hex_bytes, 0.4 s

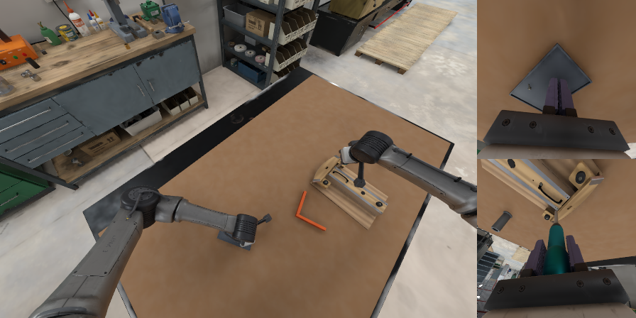R 435 541 315, 30 90 31, -95 30 4, 34. L 21 728 66, 0 100 0, 27 0 -96, 3. Base. Head 0 60. Camera 767, 0 87 50, 100 0 0

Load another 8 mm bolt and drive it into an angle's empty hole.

800800800800800800FFF8E46E57FC7FD800E8BF2B800800800800800
